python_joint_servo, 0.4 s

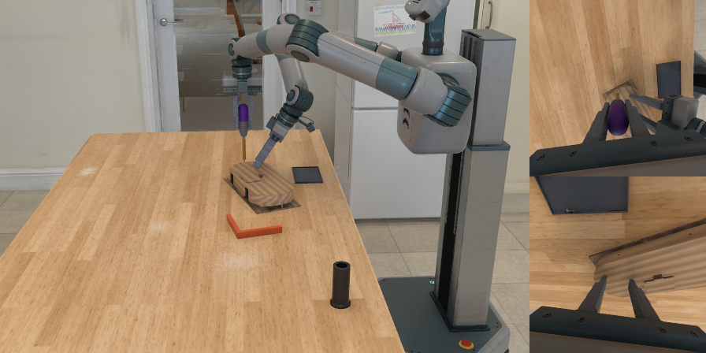R joints 110 15 -122 121 -118 72 -57, 600 -61 837, 52 -9 -85, 17 99 0, 50. L joints 116 -6 -118 66 -53 76 -29, 648 -107 951, 0 1 -100, -100 0 0, 34. Torso joints 591. Base. Camera 646 1947 1562, -3 -93 -36, -100 4 -1
right.servo_j([1.922, 0.267, -2.128, 2.110, -2.051, 1.264, -1.003])
right.gripper.move(0.050)
left.servo_j([2.021, -0.101, -2.060, 1.155, -0.930, 1.325, -0.511])
left.gripper.move(0.034)
torso.move(0.591)
base.move(0.000, 0.000, 0.000)

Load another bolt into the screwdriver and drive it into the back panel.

left.servo_j([2.023, -0.096, -2.060, 1.159, -0.931, 1.324, -0.512])
left.gripper.move(0.024)
